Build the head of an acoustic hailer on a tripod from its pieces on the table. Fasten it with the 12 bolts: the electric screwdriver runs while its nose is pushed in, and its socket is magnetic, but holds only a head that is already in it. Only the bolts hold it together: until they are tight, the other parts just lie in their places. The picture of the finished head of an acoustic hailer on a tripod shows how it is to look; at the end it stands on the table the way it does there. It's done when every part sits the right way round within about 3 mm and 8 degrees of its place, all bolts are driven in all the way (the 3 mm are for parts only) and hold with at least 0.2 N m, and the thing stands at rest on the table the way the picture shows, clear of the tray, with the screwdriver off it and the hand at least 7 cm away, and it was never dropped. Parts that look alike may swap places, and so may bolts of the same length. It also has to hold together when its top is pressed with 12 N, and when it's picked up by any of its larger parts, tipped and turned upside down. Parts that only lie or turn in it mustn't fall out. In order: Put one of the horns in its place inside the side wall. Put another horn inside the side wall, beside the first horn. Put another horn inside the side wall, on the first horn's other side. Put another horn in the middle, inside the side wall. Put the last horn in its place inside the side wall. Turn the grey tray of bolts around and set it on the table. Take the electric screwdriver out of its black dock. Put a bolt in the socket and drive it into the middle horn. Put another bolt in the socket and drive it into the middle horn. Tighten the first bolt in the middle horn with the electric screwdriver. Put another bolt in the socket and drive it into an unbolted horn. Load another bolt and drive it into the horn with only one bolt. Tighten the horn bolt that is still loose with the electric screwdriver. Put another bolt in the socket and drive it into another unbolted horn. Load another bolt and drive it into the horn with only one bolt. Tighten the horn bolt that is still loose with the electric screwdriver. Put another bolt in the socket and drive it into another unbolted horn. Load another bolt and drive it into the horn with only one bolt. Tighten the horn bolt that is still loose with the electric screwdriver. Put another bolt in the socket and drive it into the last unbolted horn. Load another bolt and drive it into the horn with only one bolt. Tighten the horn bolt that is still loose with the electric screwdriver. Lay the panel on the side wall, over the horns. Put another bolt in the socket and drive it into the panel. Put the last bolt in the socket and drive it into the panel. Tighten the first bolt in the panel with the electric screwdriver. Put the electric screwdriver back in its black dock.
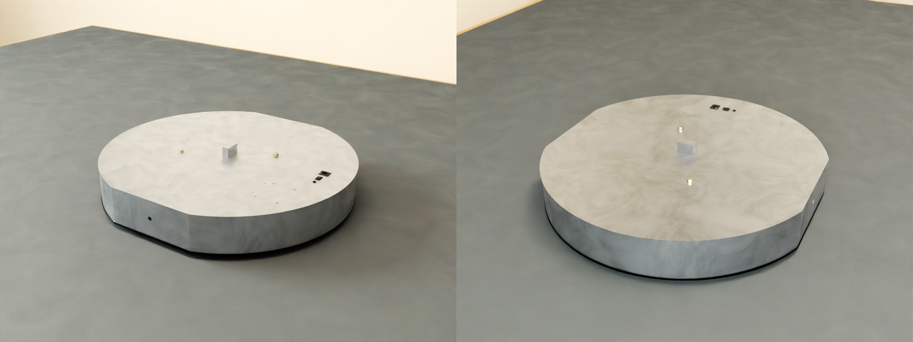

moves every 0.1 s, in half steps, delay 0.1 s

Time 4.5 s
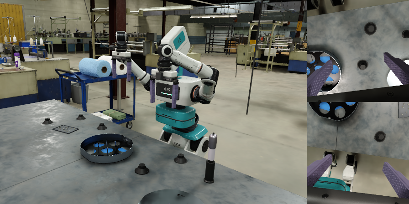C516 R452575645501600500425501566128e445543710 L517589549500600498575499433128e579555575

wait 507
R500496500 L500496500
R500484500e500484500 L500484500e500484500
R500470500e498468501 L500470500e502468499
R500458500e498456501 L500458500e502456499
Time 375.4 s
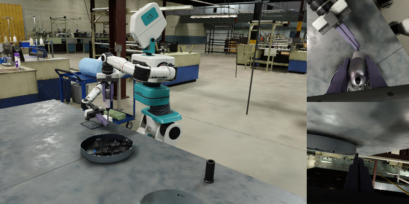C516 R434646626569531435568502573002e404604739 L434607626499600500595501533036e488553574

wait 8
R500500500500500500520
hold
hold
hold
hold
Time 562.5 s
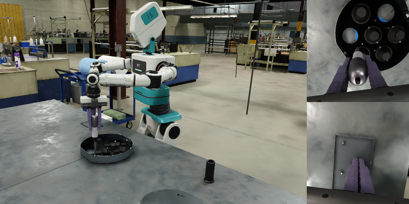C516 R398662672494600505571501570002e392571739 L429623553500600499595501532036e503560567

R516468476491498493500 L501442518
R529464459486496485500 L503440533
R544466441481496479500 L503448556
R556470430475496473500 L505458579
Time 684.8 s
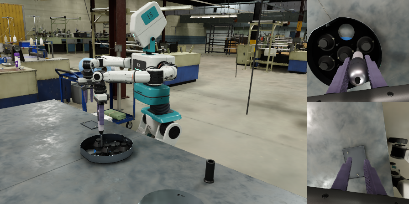C516 R390626682499600499588501547030e392563757 L430626579500600499458500591036e506556566

hold
hold
hold
hold
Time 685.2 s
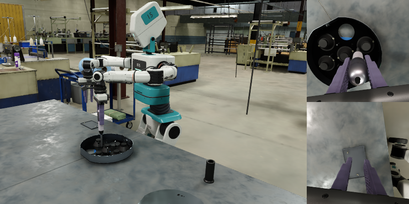C516 R390626682499600499588501547030e392563757 L430626579499600500457500590036e506556566

hold
hold
hold
hold
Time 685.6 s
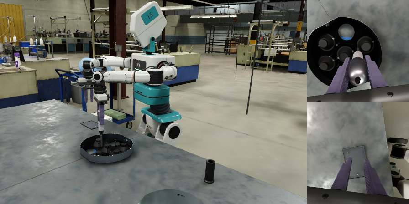C516 R390626682499600499588501547030e392563757 L430626579499600499458500591036e506556566

hold
hold
hold
hold
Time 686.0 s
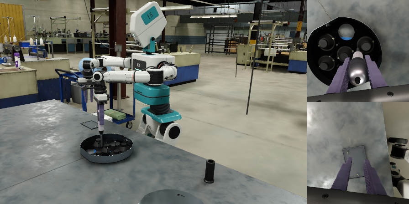C516 R390626682499600499588501547030e392563757 L430626579499600499458500591036e506556566

hold
hold
L500502500
L500496500
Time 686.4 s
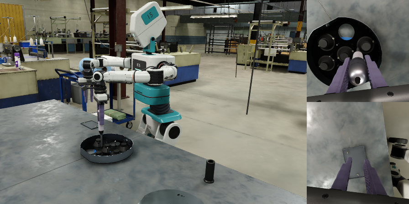C516 R390626682499600499588501547030e392563757 L430626579499600499458500591036e506556566

L500480500
L497464499
L491444508
L483444522
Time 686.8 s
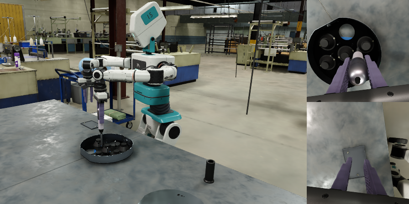C516 R390626682499600499588501547030e392563757 L430620579499600500458500591036e505553566

L471458533
L463474543e457480518
L460494547
L465508539
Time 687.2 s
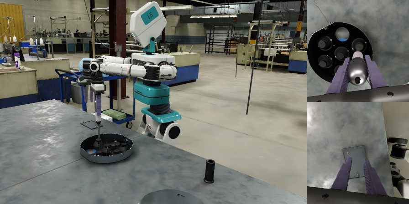C516 R390626682499600499588501547030e392563757 L423614587500600500458500591036e497550570

L478516525
L489516513
hold
L501502502
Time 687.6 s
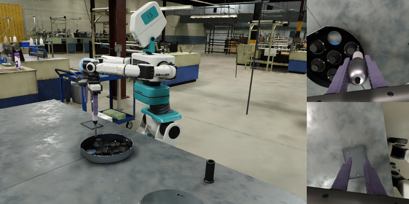C516 R390626682499600499588501547030e392563757 L419617592500600500458500591036e493551571

R500500500
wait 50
L500500500
L499514498
L498528497
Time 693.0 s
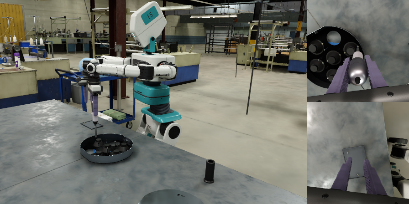C516 R390626682499600499588501547030e392563757 L419619592499600500458500591036e493552571

L497528499
L498520501
L500514500
L500508500
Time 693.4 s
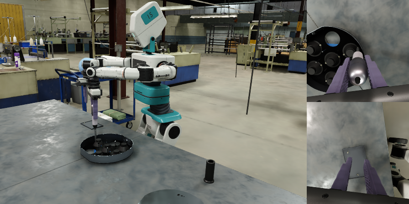C516 R390626682499600499588501547030e392563757 L419624592499600500458500591036e493554571

L500504500
L499502498
L498502497
hold
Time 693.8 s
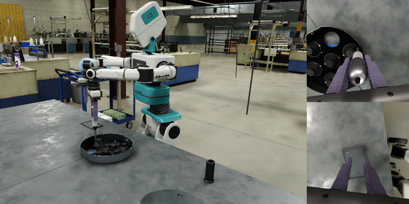C516 R390626682499600499588501547030e392563757 L419625591500600500458500591036e493555571

L502500499
L505502501
L502502503
L497502502
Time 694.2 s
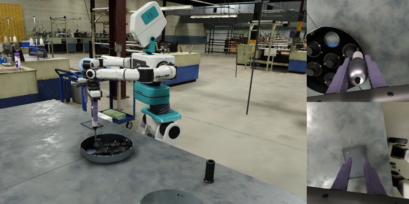C516 R390626682499600499588501547030e392563757 L419625591499600500458500591036e493555571

L496502498
L501498495
L503498498
L503498505
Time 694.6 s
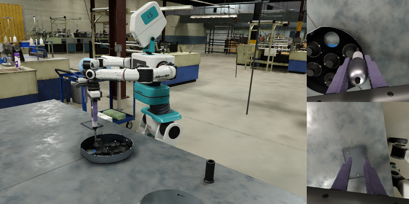C516 R390626682499600499588501547030e392563757 L419626591499600500458499591036e493555571

L504498507
L504498507
hold
hold
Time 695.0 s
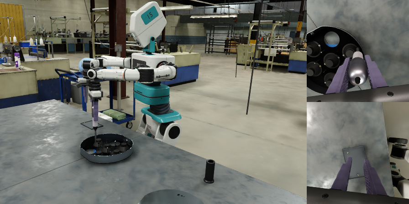C516 R390626682499600499588501547030e392563757 L419626592498600499458501591036e494555571

hold
hold
hold
hold
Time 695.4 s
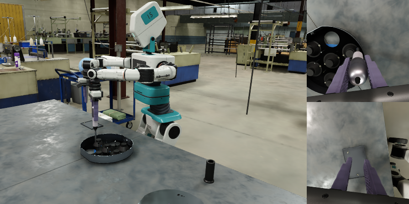C516 R390626682499600499588501547030e392563757 L419626592498600499458500591036e494555571

hold
hold
L501498502
L496498498
L495500496
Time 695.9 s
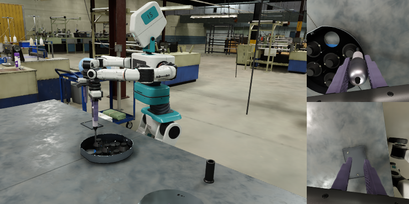C516 R390626682499600499588501547030e392563757 L419626592499600500458500591036e493555571

L498502497
L500504500
L500506500
L500508500
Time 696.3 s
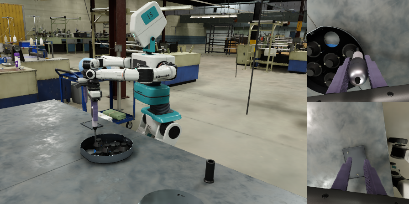C516 R390626682499600499588501547030e392563757 L419626592500600500458500591036e493555571

L500510500
hold
L502508499
L502508499
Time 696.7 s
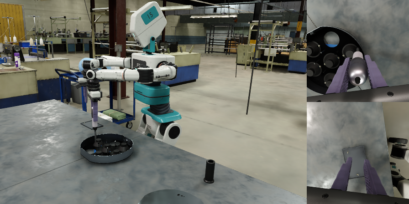C516 R390626682499600499588501547030e392563757 L419626592499600500458500591036e493555571

L502510499
hold
hold
hold
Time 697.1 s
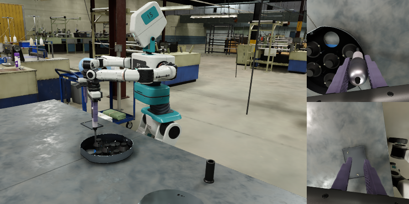C516 R390626682499600499588501547030e392563757 L419626592499600500458500591036e493555571

hold
hold
hold
hold
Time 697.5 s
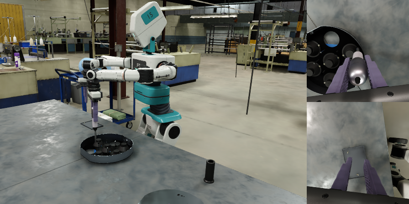C516 R390626682499600499588501547030e392563757 L419627592499600500458500591036e493555571

hold
hold
hold
hold
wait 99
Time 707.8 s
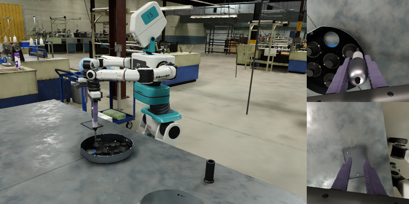C516 R390626682499600499588501547030e392563757 L419626592499600500458500591036e493555571

hold
hold
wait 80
L500504500
L500500500
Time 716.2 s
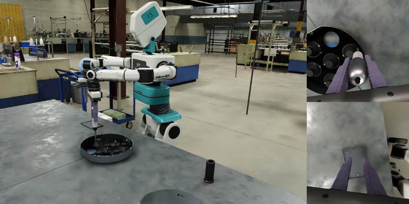C516 R390626682499600499588501547030e392563757 L419626592499600500458500591036e493555571

L500488500
L500474500
L499450498
L499432498
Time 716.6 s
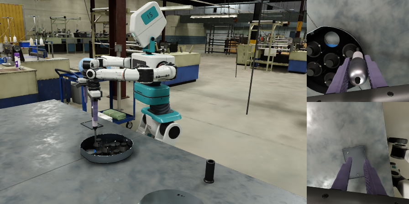C516 R390626681499600499588501547030e392563757 L419623591500600500458500591036e493553571

L501430497
L501438497
L500452500
L501466502
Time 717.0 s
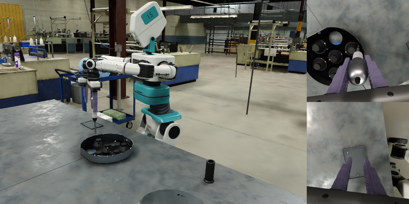C516 R390626682499600499588501547030e392563757 L419609591499600500458500591036e493548572

L501482502
hold
hold
hold
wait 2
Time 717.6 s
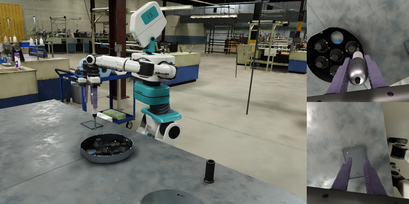C516 R390626682499600499588501547030e392563757 L419606591499600500458500591036e493547572

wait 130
B500500501
R501500497 L502498496 B500500505
R501500490500498500500 L509498492500498500500 B500500511
R503500482500496500500 L516498488500496500500 B500500517
R506498478500494500500 L520498486500494500500 B500500523
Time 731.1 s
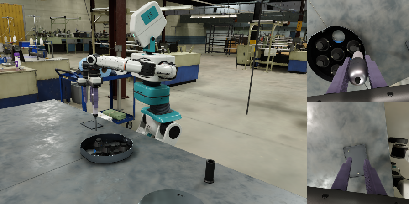C516 R390626677499600499587501550030e390563751 L423606588500600499455500589036e499547571

R506498478500494500500 L521496485500494500500 B500500529
R504500479500496500500 L521496485500494500500 B500500534
R507500480500496500500 L521498488500496500500 B500500539
R508500482500496500500 L519498489500496500500e520494495 B500500544
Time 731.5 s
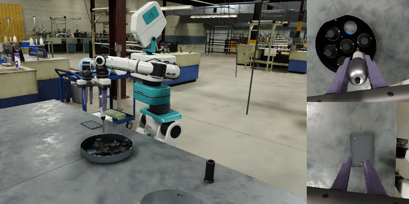C516 R394626662500600499579501561030e385563734 L438606577499600499443500582036e517547569

R508500482501494502500 L520498490500496500500 B500500549
R508500482 L521498492500496500500 B500500554
R508500482500496500500 L521498492500496500500 B500500558
R507500484500496500500 L521496492500496500500 B500500562
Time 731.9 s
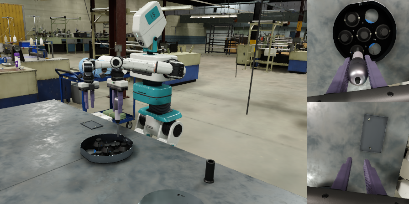C516 R405626637500600500564500577030e382563709 L466606565499600499427500568036e542547571

R509500488498496501500 L518496494500496500500 B500500566
R509498488498496501500 L517498497500496500500 B500500570
R510498489500496500500 L517498497500496500500 B500500573
R510500489500496500500 L515498498500496500500 B500500576
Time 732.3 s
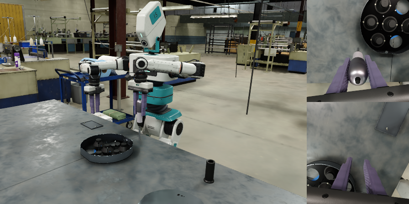C516 R420626617500600499546501589030e384563679 L495606559499600499414500551036e572547582

R509500492 L514498501 B500500578
R508500493 L513498502502498499500 B500500580
R506500494499498498500 L510496501 B500500582
R505500497 L508498502500498500500 B500500583
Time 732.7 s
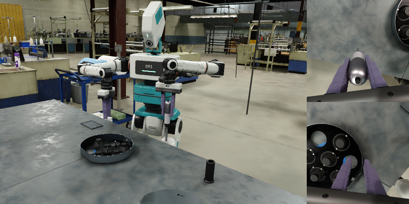C516 R444626596500600500522500597030e394563647 L532606559500600500404500527036e600547601

R506500499498498501500 L507498503 B500500584
L505498501 B500500585
R502498499 L503496501 B500500585
B500500584
